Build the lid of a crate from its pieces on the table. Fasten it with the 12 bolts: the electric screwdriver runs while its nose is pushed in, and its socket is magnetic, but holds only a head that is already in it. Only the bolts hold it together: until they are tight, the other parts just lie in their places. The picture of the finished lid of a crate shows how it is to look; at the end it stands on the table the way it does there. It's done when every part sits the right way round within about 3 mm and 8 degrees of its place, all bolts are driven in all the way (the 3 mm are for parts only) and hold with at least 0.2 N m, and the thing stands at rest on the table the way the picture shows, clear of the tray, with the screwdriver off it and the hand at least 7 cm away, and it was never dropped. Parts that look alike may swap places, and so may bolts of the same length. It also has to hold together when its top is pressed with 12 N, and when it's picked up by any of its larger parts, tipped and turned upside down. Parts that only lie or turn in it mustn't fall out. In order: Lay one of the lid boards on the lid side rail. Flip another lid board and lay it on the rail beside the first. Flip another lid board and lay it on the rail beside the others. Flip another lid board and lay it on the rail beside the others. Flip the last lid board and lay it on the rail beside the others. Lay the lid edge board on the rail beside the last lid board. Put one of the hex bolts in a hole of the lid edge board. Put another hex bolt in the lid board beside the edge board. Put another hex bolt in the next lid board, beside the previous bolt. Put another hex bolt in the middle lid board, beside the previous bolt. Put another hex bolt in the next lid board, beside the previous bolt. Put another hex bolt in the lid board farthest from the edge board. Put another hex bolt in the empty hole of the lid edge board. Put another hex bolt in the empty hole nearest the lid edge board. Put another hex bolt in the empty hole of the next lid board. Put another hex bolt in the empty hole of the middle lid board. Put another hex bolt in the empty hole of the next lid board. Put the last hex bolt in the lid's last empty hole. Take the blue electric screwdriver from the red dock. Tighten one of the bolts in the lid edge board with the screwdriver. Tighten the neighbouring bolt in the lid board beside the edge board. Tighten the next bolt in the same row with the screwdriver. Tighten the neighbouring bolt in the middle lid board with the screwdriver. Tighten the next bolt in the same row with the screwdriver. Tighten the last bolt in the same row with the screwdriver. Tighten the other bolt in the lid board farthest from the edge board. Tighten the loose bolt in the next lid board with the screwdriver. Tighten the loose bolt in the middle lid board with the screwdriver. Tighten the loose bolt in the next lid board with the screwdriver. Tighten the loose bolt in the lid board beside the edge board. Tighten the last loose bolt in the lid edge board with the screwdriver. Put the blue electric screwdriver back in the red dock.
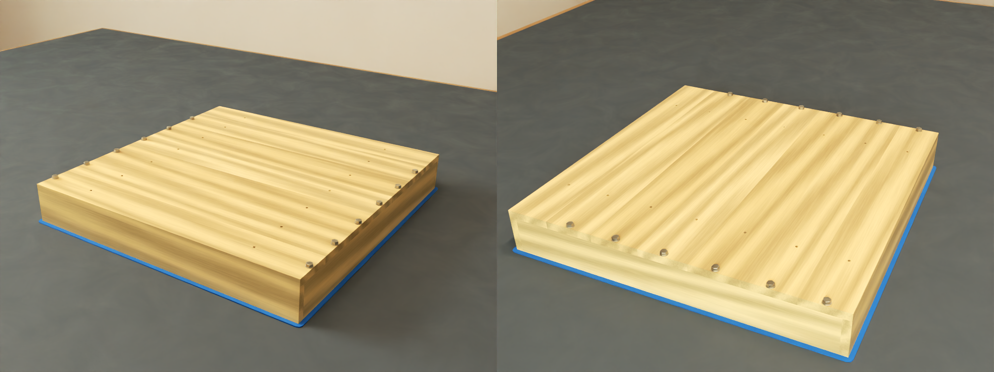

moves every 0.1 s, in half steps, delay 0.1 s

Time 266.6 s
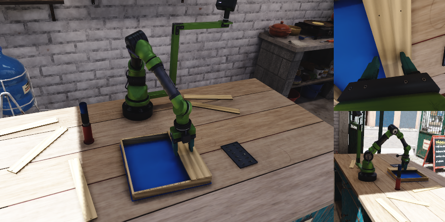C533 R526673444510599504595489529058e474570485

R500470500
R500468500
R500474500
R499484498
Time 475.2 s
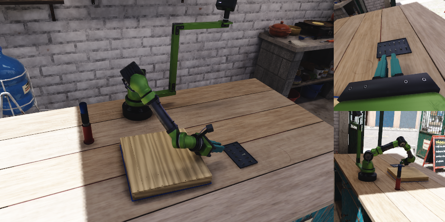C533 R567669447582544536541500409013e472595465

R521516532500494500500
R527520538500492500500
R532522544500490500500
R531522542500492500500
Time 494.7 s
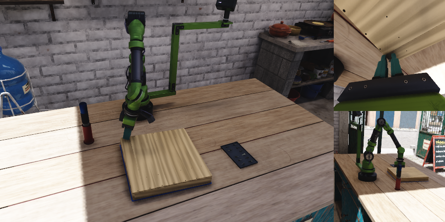C533 R463672464479598502489500401014e471556512

R531478477500494487500
R551478464499490478500
R572480453497488470500
R587486451499488464500e491508475
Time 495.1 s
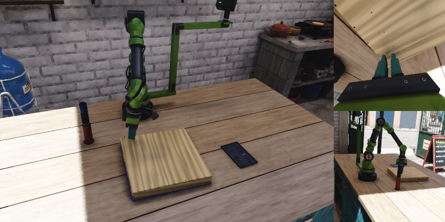C533 R472667457492600501494500400014e471555513

R596490455500486462500
R601494469500486462500
R603498486500486462500
R601500507500488466500
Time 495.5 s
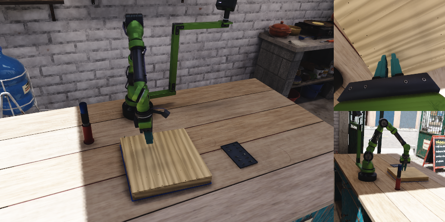C533 R496665449523597502506500400014e470558505

R600500526502490470500
R599500538503490476500
R599500540503492480500
R599502533502492478500
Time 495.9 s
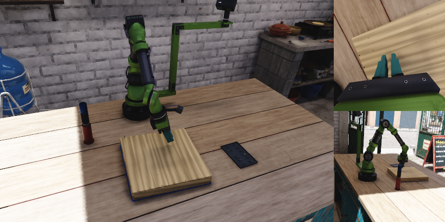C533 R515665455539592505513500401014e470558504

R599502524503492476500
R601502512506490472500e499524451
R606500503505488468500
R605502496506488465500
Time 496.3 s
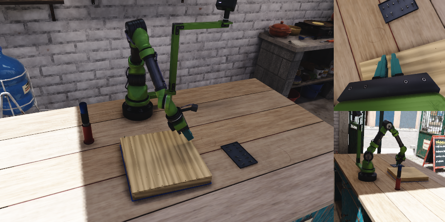C533 R537666459555583511520500402014e472561498

R605504496509488466500
R603508497509488466500
R603514497509486466500
R598522497510488468500
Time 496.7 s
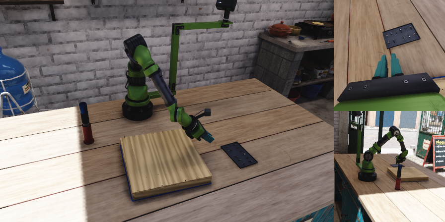C533 R560667459572565522529500404014e473573481

R591530497509490470500
R573532497507492476500
R555532498507492483500e516578458
R533526498503496489500
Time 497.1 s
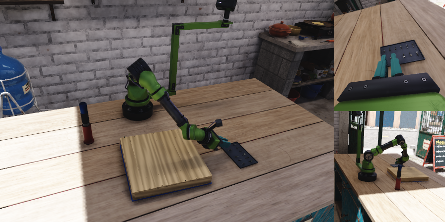C533 R578673458582548532537500407014e478592467

R515518499502498495500
hold
hold
R499502498
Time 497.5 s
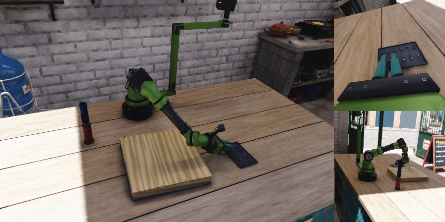C533 R581676458583545535539500408014e480600463

hold
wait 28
R509500504500502500500
R523502513
R537504523500504500500
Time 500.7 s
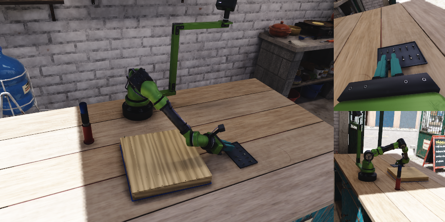C533 R582676458583545534538500407014e480600463

R548506527500506500500
R543508525
R529512516500504500500
R515514508
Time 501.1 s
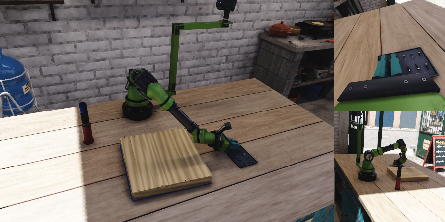C533 R591678463584545532535500406014e485602463

R505514504
R500510500
R499508498
hold
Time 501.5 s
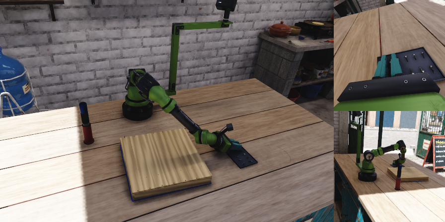C533 R593680464584545531534500406014e486605462

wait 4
R500502500500500500486
hold
hold
hold
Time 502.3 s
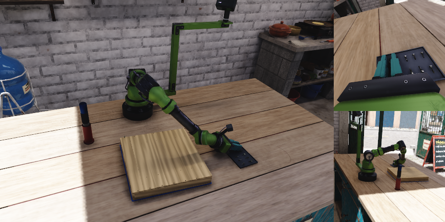C533 R593681464584544530534500406013e486605462

hold
hold
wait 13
R498496501
R494490501499500503500
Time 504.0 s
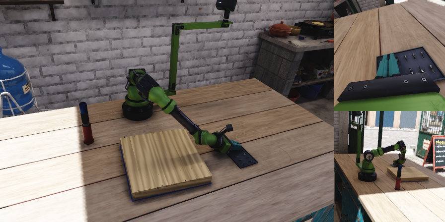C533 R593681464584544530534500406006e486606462

R482476500497502506500
R467462502494504510500
R446454501492504515500
R427454498491506521500
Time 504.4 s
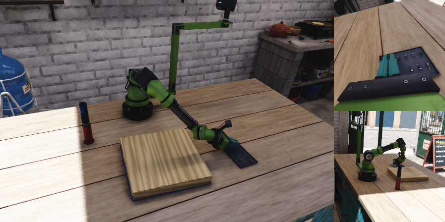C533 R589676465583549528532499405006e484598465

R410462501489508526500
R401472501488510529500
R396480501487510532500
R394488500488508533500
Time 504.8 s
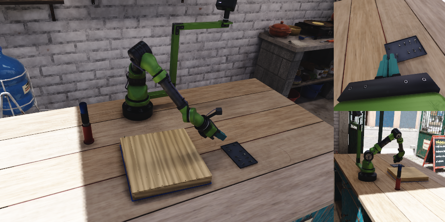C533 R570667464574565518527496404006e477576479

R392494501491508534500
R391498499491508534500
R391500490492508532500
R393500482494506526500
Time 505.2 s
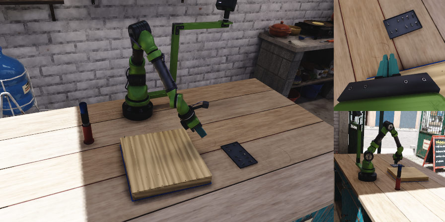C533 R544665464554584506520494402006e475560501

R395500472496506522500
R394500463497506520500
R396500458498504522500
R399500459498506526500
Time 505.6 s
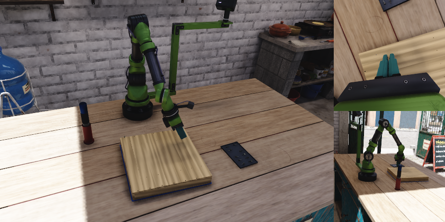C533 R524665459542591501517494402006e473558506

R398502470497508533500
R396502487497508538500
R394502509498508539500
R398502529498510539500
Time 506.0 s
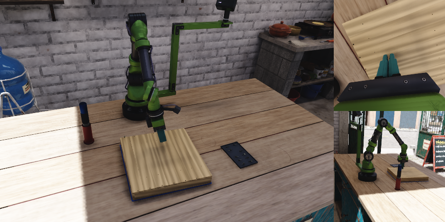C533 R501665453521598498513495401006e472557509

R403500543500510538500
R407500552502508538500
R423502548504508534500
R444504539503506528500
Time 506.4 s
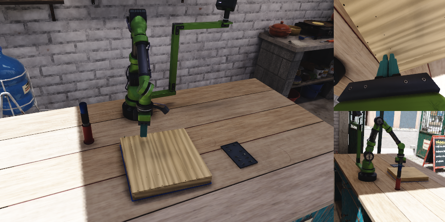C533 R480666461493600497507498400006e472554518

R464506526502504517500
R482508512502502508500
R493506504
hold
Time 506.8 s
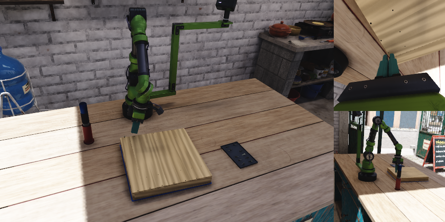C533 R471667467480598499504500400006e472554520

hold
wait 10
R507504501
R512510501
R512514501
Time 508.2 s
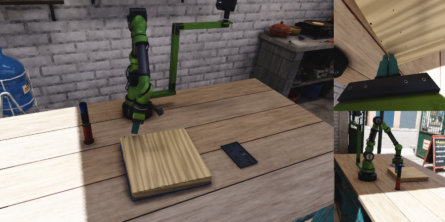C533 R472668467479598500504500400006e472554519

R507516501
R503514501
R500510500
R502506499
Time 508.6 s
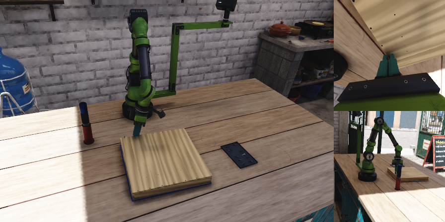C533 R473671467479598500504501400006e473555516

R504502498
R503502501
R499502503
R499502498
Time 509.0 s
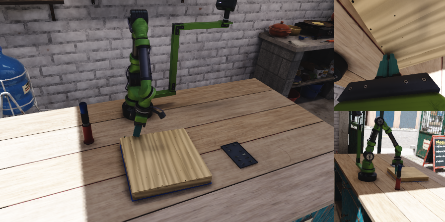C533 R473671467479598500504501400006e473555515

R500502496
R502500499
R503500501
R498500501
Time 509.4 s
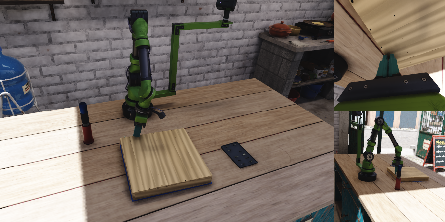C533 R473672467479598500503501400006e473555515

R496502500
R498504501
R502506499
R502506499
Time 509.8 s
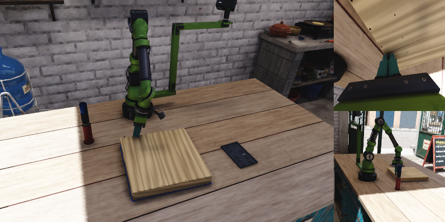C533 R473672467479598500504500400006e473555515

hold
R500500500
hold
hold
R500500500500500500514
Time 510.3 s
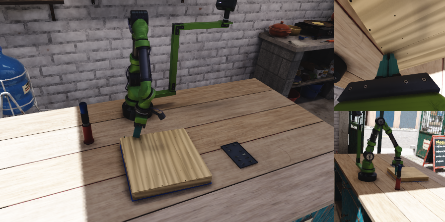C533 R473673467479598500504501400006e474555514

R500500500500500500508
hold
hold
hold
hold
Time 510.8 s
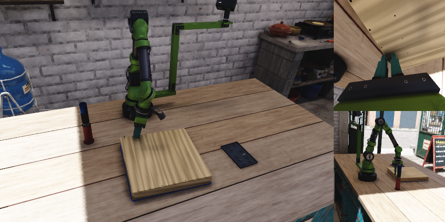C533 R473673467479598500504501400014e474555514

hold
hold
hold
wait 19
R502496499
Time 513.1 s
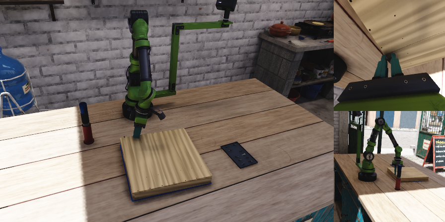C533 R473673467479598500504501400014e474555514

R502490499
R511484492499498494500
R526478481500496487500
R547476468502494478500
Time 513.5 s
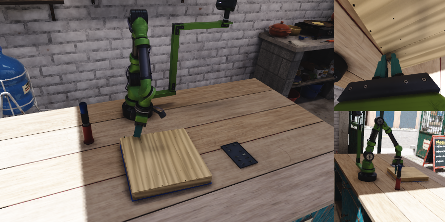C533 R475670466482598499505500400014e473555516

R566480458502492470500
R583486456504490464500
R591490458504490461500e493512461
R597496469505490459500
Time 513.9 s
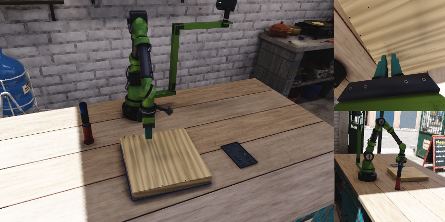C533 R491666457505600501511501401014e473556513

R601498485504490457500
R606498503506490460500
R605500519506492465500
R604500526505492470500
